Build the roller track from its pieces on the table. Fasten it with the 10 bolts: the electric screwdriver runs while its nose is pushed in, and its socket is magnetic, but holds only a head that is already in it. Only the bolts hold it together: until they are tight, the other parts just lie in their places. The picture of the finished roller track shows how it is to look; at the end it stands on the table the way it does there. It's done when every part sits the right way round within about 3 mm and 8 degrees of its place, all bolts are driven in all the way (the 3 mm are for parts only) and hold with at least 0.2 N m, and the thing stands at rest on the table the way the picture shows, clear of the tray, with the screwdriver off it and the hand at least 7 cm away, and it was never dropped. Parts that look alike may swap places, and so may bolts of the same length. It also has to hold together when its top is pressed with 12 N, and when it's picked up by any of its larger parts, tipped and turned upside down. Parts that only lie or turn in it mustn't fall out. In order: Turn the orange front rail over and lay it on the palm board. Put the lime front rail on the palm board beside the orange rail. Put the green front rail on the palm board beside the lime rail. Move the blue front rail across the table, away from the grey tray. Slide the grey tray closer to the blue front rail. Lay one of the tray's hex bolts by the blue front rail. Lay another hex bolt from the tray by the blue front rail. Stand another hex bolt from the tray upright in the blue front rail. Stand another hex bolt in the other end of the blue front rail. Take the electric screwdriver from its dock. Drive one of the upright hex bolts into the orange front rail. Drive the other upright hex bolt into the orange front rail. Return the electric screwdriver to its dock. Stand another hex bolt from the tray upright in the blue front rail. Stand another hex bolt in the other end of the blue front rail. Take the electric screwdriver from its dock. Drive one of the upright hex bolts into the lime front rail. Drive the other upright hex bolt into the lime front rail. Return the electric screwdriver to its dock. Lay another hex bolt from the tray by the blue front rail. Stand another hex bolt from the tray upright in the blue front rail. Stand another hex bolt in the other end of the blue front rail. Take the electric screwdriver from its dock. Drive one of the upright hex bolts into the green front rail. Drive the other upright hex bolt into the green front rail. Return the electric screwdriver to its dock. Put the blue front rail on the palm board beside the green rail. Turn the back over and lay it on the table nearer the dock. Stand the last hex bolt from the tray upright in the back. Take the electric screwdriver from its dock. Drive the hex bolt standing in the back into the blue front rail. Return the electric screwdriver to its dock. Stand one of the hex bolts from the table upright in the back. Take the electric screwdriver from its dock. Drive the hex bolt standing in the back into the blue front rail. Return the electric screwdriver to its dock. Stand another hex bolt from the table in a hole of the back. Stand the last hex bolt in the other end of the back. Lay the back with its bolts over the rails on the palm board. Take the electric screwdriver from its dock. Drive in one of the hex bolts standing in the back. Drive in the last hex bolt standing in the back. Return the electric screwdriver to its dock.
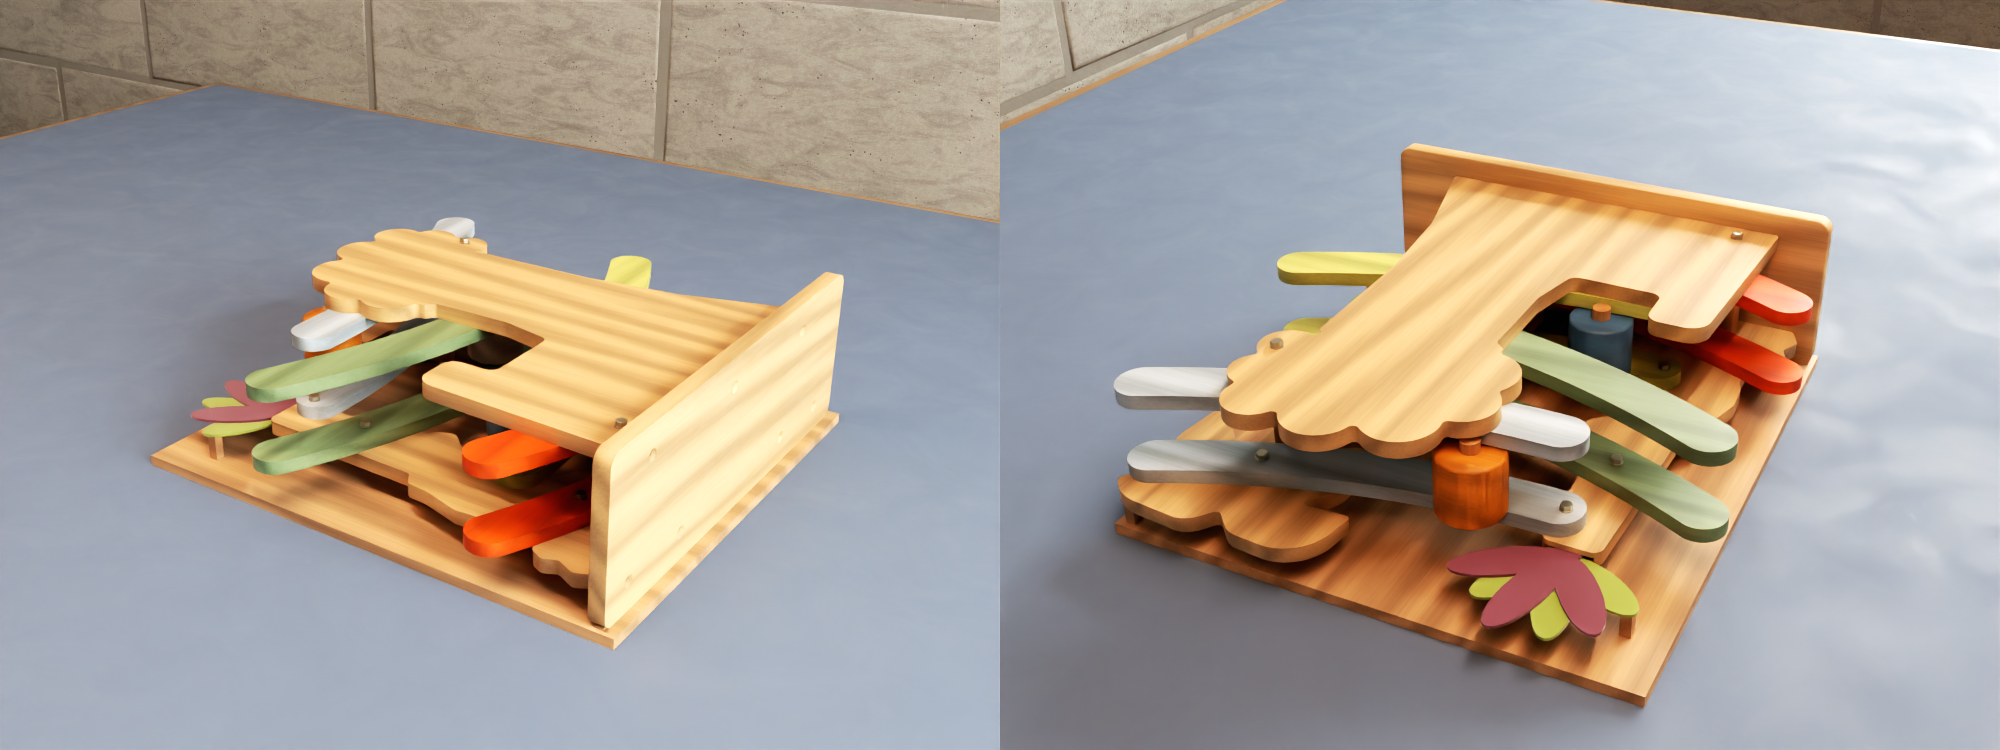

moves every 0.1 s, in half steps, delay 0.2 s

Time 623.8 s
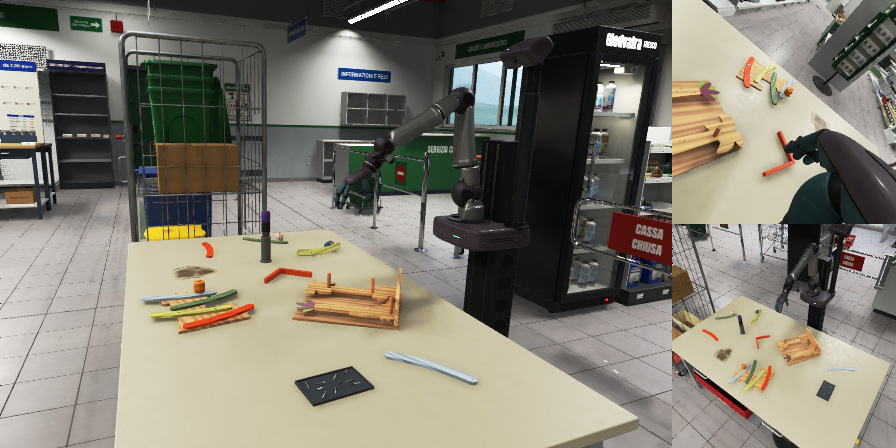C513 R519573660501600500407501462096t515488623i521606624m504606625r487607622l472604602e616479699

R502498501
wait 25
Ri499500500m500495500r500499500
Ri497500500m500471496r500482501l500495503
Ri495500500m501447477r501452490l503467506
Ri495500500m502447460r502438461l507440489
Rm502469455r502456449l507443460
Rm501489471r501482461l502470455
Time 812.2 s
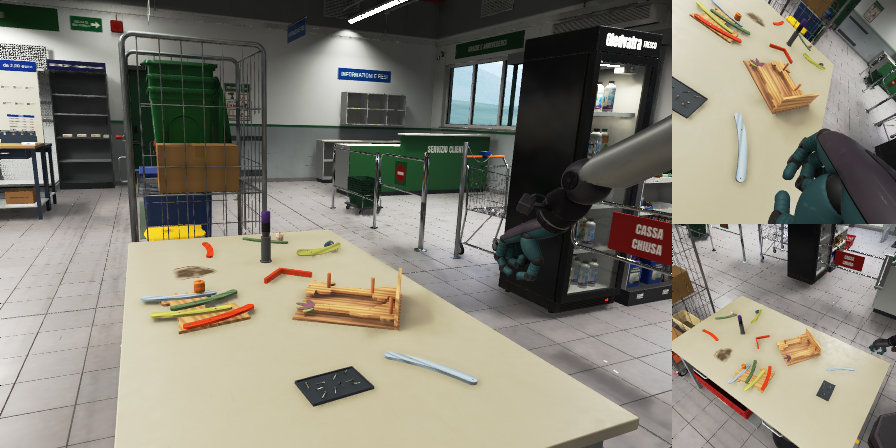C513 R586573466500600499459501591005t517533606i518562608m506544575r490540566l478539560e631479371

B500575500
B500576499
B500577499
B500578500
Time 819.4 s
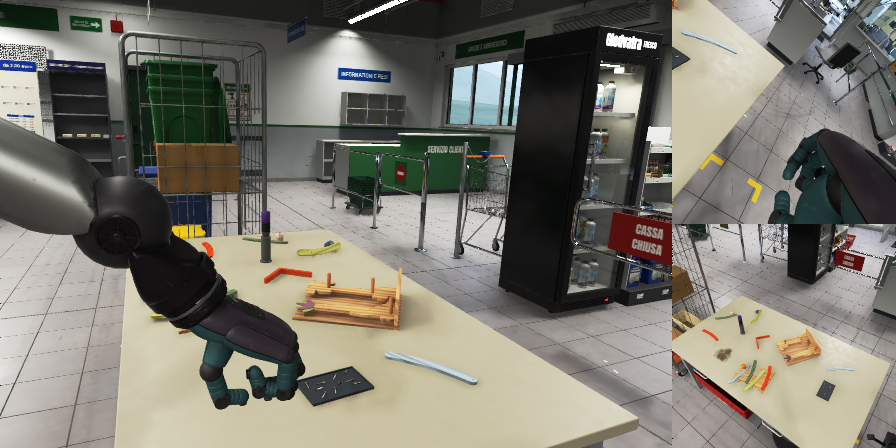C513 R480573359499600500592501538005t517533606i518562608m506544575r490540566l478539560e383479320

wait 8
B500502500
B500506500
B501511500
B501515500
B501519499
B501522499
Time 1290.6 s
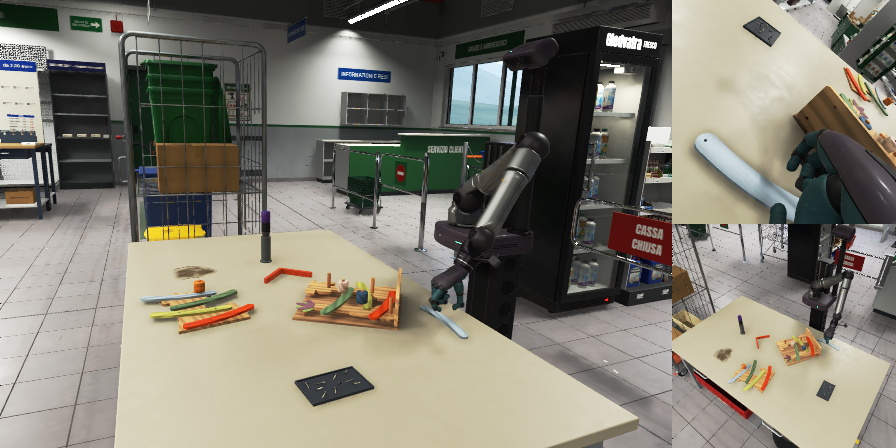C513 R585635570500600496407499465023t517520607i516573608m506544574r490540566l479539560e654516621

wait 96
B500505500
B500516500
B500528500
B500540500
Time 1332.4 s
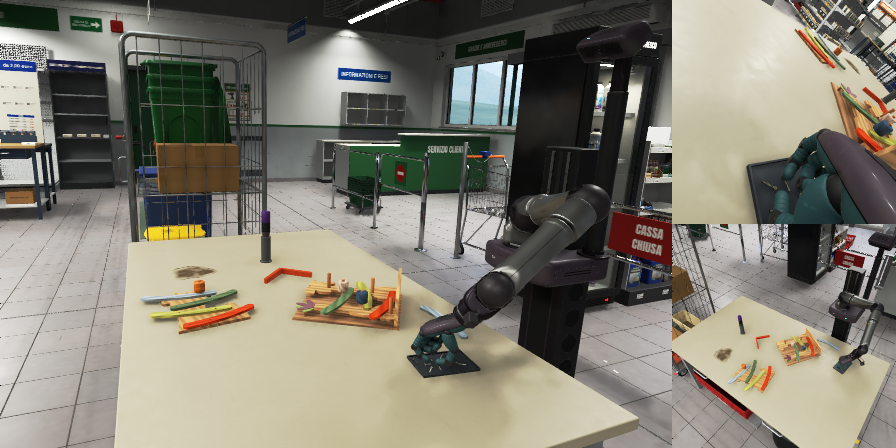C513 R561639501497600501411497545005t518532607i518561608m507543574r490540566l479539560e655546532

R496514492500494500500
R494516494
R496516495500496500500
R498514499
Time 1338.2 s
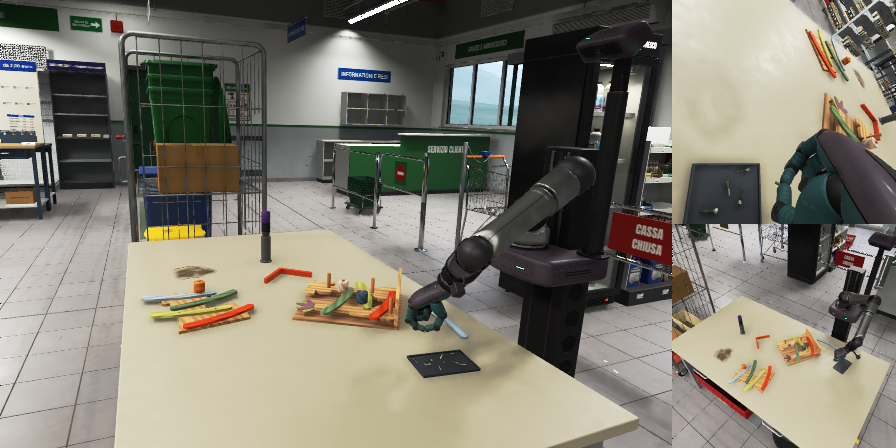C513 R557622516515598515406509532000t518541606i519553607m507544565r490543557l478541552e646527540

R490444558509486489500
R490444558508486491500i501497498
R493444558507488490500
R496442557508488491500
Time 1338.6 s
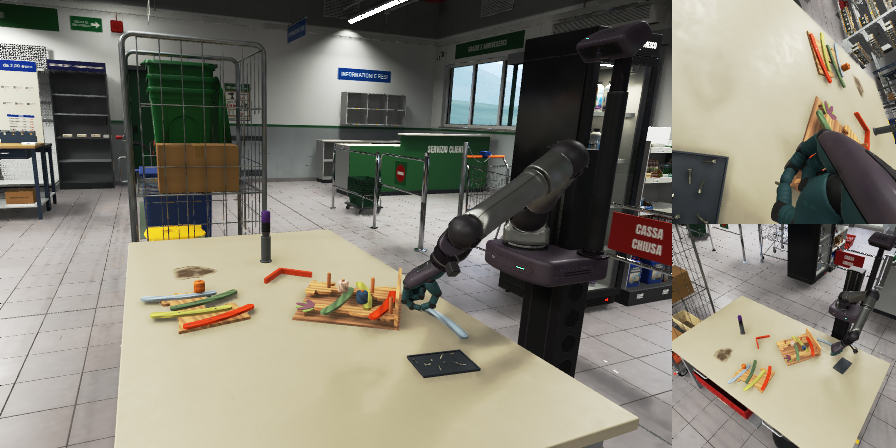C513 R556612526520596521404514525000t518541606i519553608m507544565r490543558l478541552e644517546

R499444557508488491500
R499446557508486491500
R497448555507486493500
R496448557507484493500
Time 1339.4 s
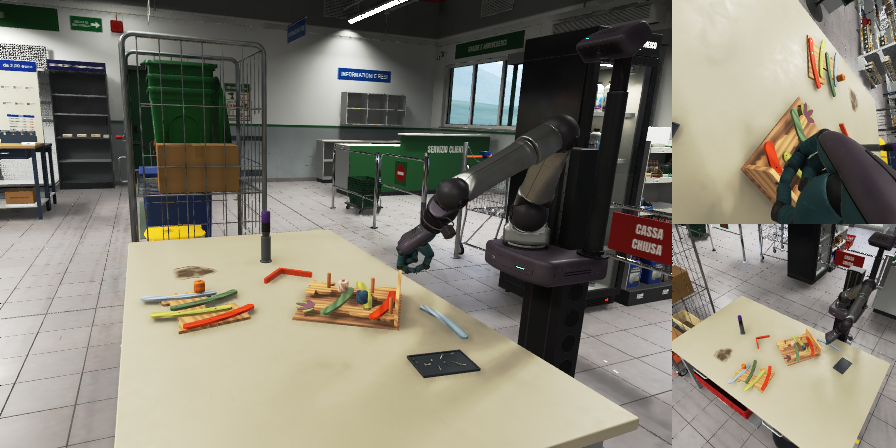C513 R555593545524591533403522510000t518541606i519553608m507544565r490543558l478541552e644502560

R507444562508482496500
R507446562507480497500e520464549
R506450564508480498500
R506454564510478499500
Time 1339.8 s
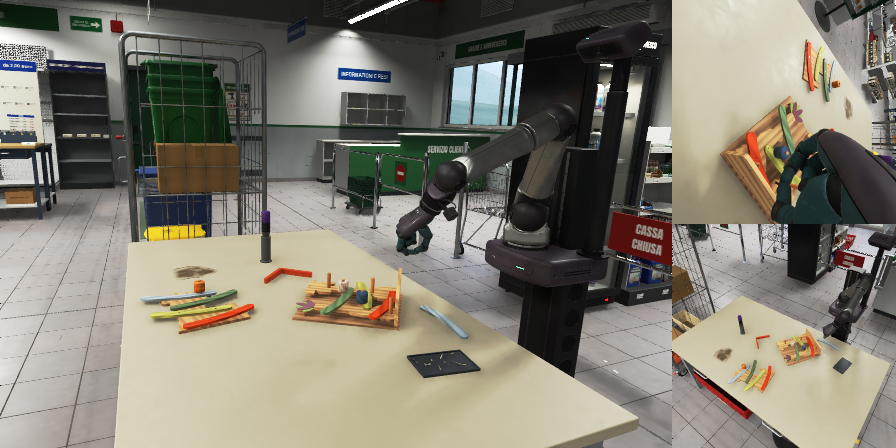C513 R556584556523589539403524500000t518541606i519553608m507544565r490543558l478541552e646495569

R508456565509476501500
R515462565509472504500
R521468566510470507500
R528478564512468508500
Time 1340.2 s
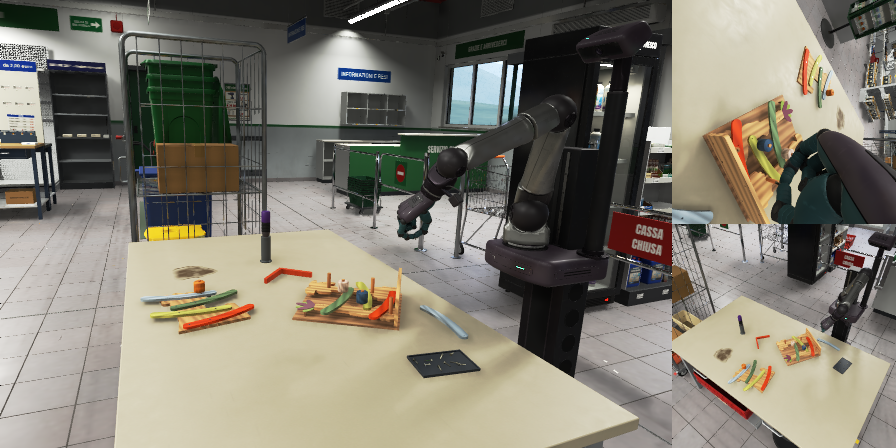C513 R556577565517587546404525490000t518541606i519553608m507544565r490543558l478541552e649491576

R531486561512466510500
R534500554511468512500
R532512545510470514500
R530524534507472514500
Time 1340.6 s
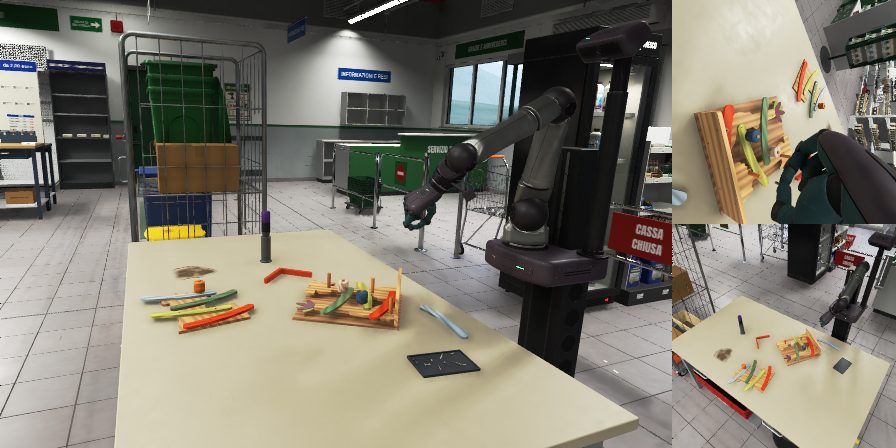C513 R561573577501584554407520470000t518541606i519553608m507544565r490543558l478541552e657483595

R527534528506476513500
R526538519506480513500
R524538514504482512500
R521540509504484512500
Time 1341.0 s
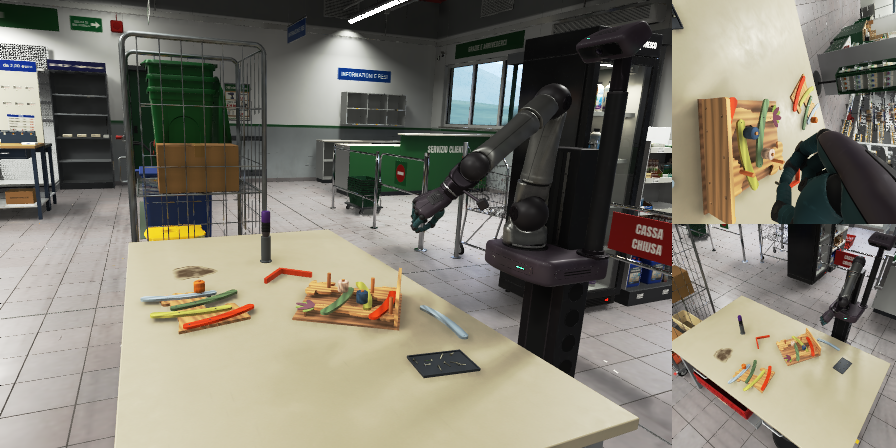C513 R565578582486581557411514458000t518541606i519553608m507544565r490543558l478541552e658481606

R519544510504484512500
R518546509504486512500
R518548509505488511500e527512437
R517546507503488509500
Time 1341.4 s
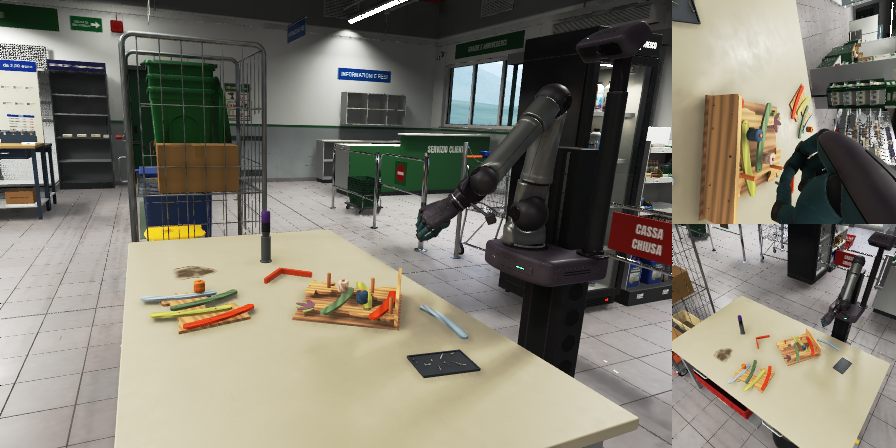C513 R568586584474578557414509449000t518541606i519553608m507544565r490543558l478541552e660482605

R519544503503490509500
R517538499502490508500t499502498
R516536501502492508500
R513532502501494506500
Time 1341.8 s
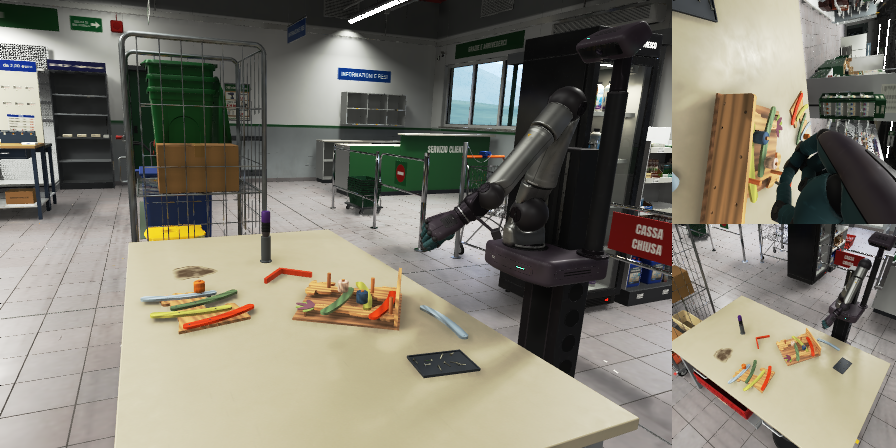C513 R571593584466575557417505444000t518541606i519553608m507544565r490543558l478541552e666485590

R512530503499496504500t500502499e528536428
R509530504499496504500
R509534504501496503500e486512470
R511538502501496503500
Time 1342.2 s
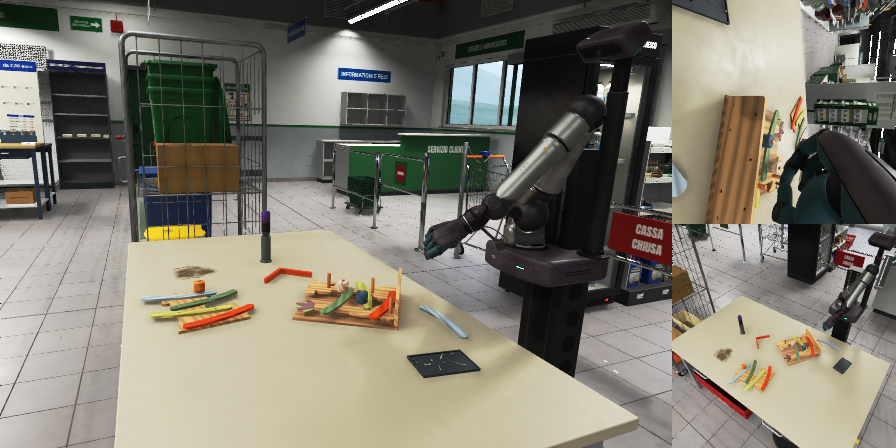C513 R573598584462573557419503441000t517541605i519553607m507544565r490543558l478541552e671491577

R509542501501496503500
R510550499
R512558500
R514566500e455536437
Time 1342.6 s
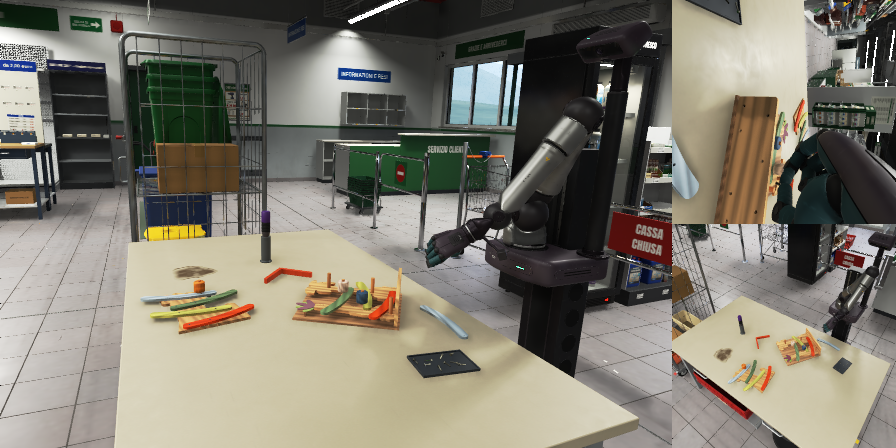C513 R574606584459572556420502440000t517541605i519553607m507544565r490543558l478541552e664492574

R514572500
R513574502
R511574502
R508570503e455562434
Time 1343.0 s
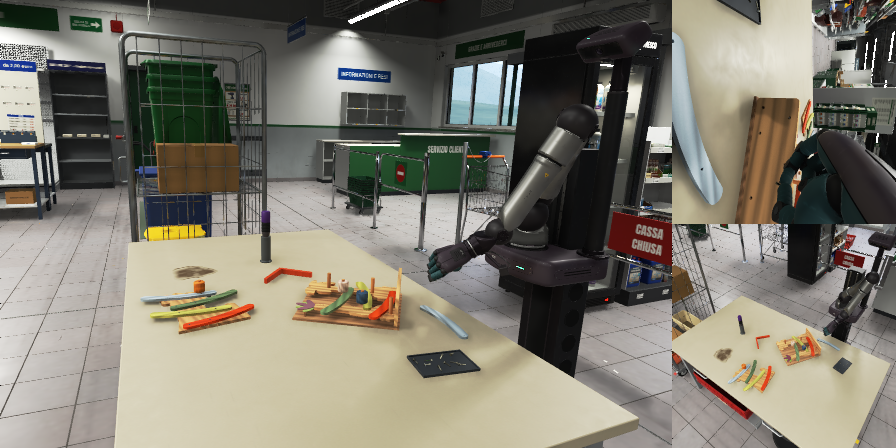C513 R576618584459571556420502440000t517541605i519553607m507544565r490543558l478541552e656499562

R505564503
R504558505
R505552503
R503546502t501503499
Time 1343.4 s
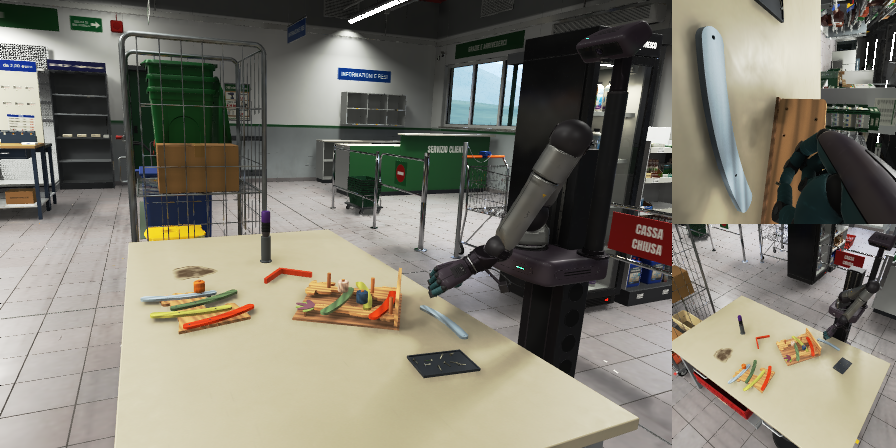C513 R577628584459572556420502440000t517541605i519553607m507544565r490543558l478541552e650507554

R501538503e483546467
R499528504
R499518504t501502499
R501510503
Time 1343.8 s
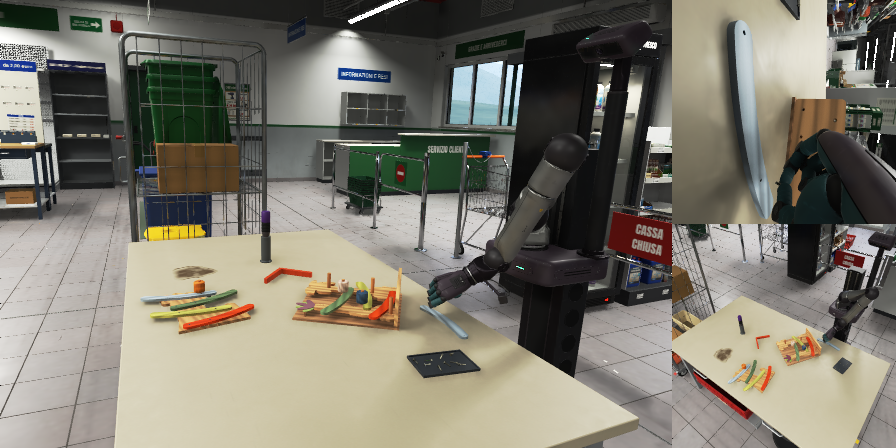C513 R577636584459572556420502440000t518541606i519553607m507544565r490543558l478541552e645517546

hold
R501500503499500502500
hold
hold
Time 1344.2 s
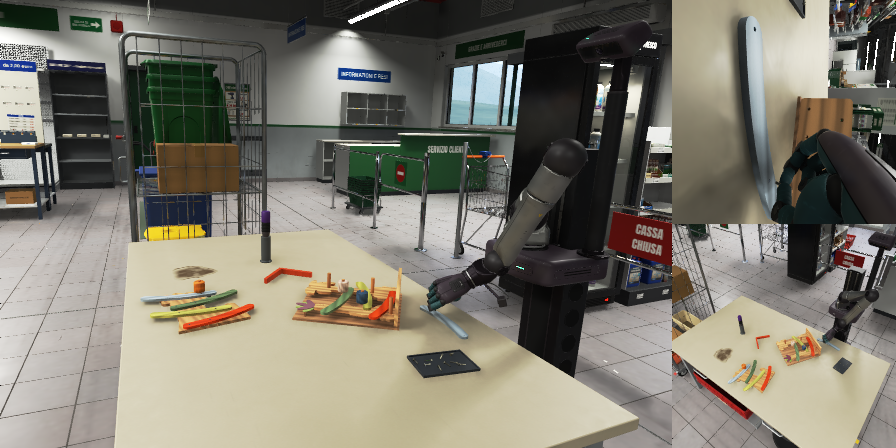C513 R577638584459572556420502440000t518541606i519553607m507544565r490543558l478541552e644519545

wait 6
R502500501502500501500
R503500499505500503500
R503500499510500507500
R506500499512500510500
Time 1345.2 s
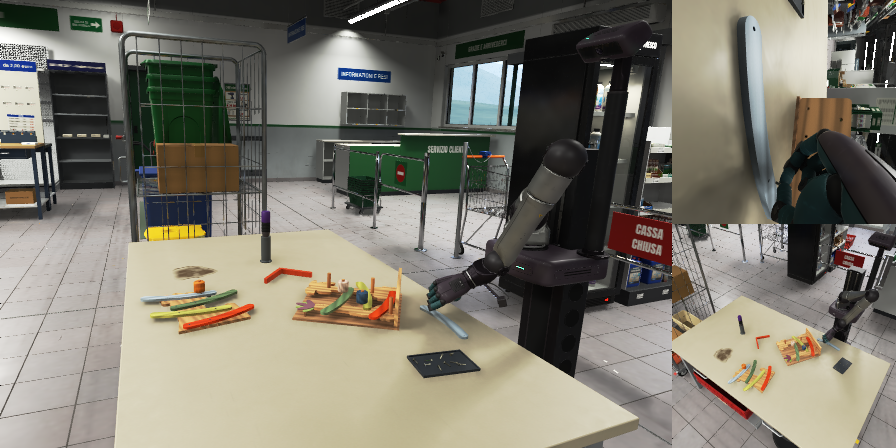C513 R577638584458571556420501440000t518541606i519553607m507544565r490543558l478541552e645520544

R506500499514500512500
R506500499516500513500
R503502499517500514500
R503504499517500514500e554548476
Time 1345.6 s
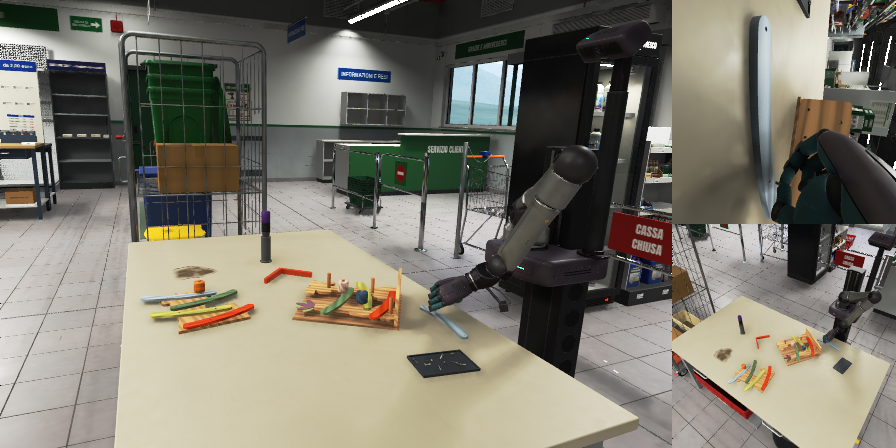C513 R578638584454564561420501440000t518541606i519553607m507544565r490543558l478541552e652525540

R503504499517498514500
R504502498518500512500
R506500499517500511500
R504500501512500508500
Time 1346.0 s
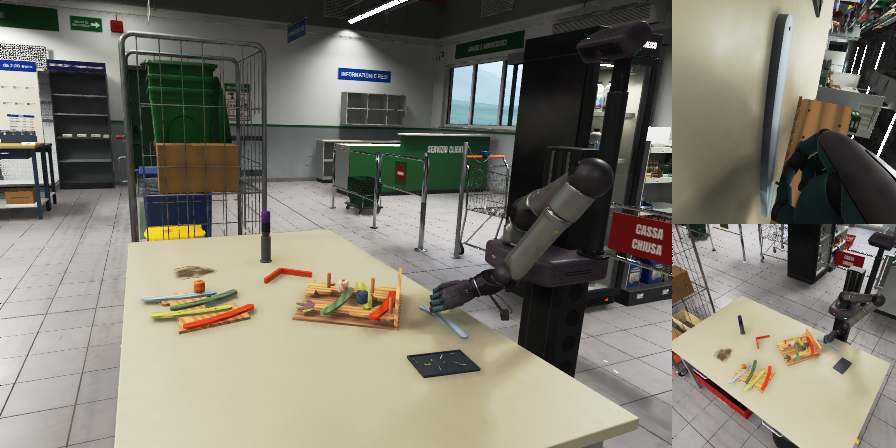C513 R578638583450554567420501439000t518541606i519553607m507544565r490543558l478541552e660533537

R503500502506500506500
R501500503
hold
hold
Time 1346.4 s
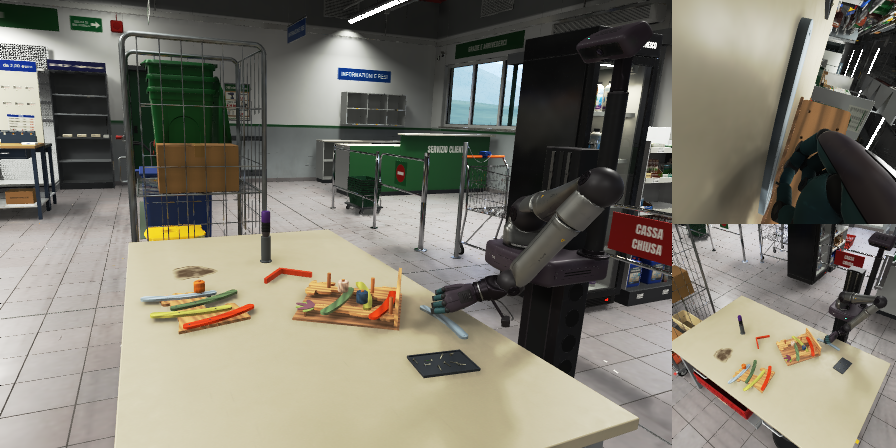C513 R579638583447547571420501440000t518541606i519553607m507544565r490543558l478541552e663536535

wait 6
R501500503
R501504503
R502506504
R501506503
hold
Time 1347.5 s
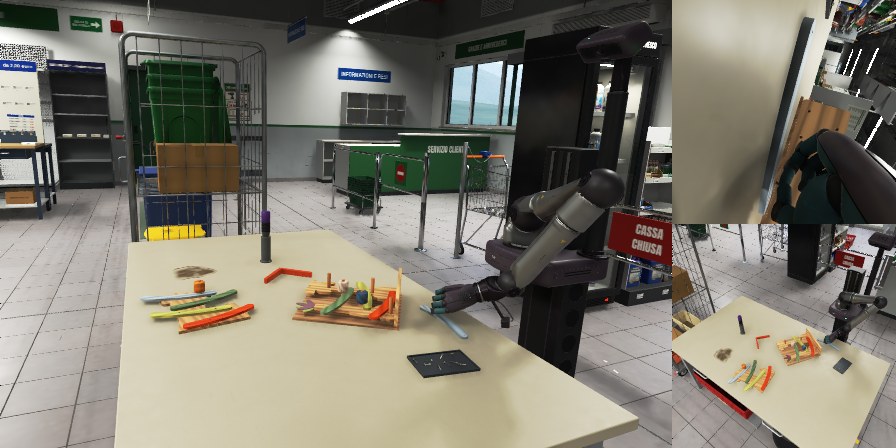C513 R579638583447547571420501440000t518541606i519553607m507544565r490543558l478541552e663537535

R498502503
hold
R498500503
R498500503
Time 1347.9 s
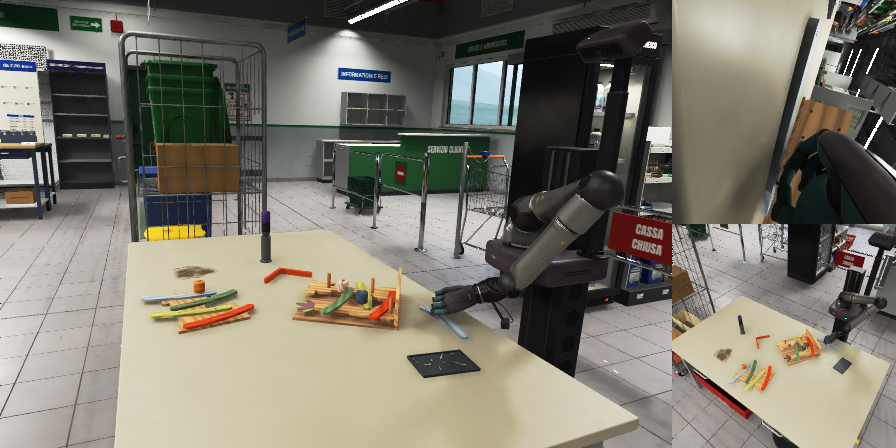C513 R579639583447547571420501440000t518541606i519553607m507544565r490543558l478541552e663537535

R498502503502498501500
R499502502505498503500
R501502503508498505500
R502500501512500508500
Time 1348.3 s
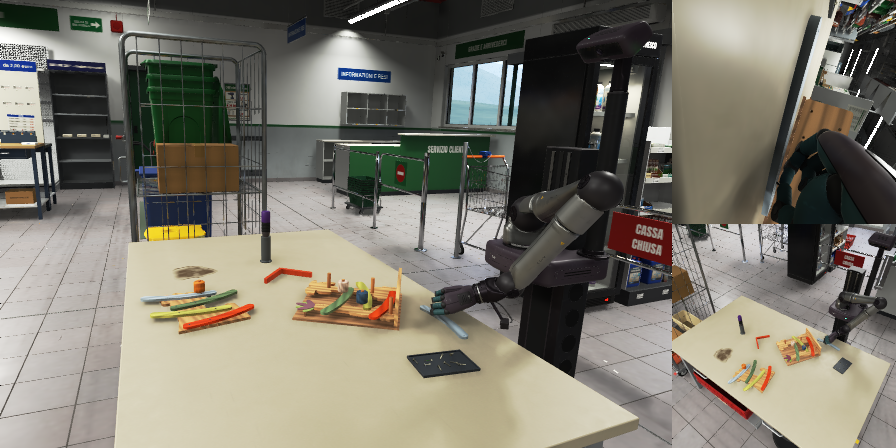C513 R578639584447546571420501439000t518541606i519553607m507544565r490543558l478541552e663538535

R500500500512500510500
R500500500512500510500
R500500500509500508500
R500500500507500504500e512516496
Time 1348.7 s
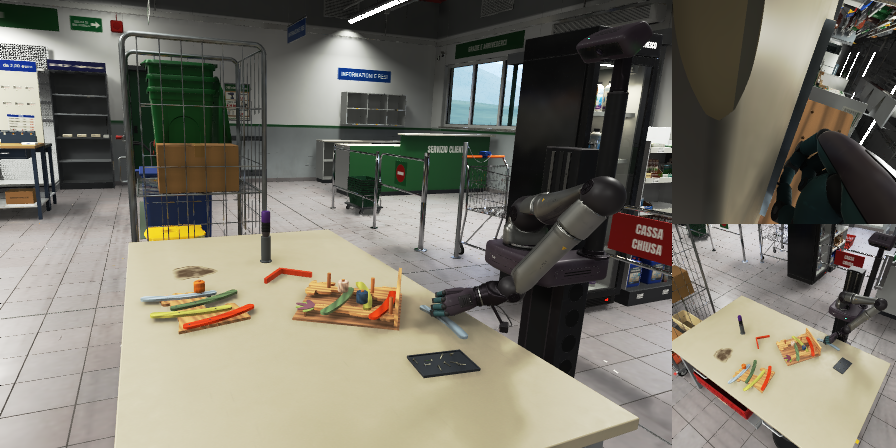C513 R578639584445539574421502439000t518541606i519553607m507544565r490543558l478541552e665542533

R500500500503500502500
R501500498
hold
hold
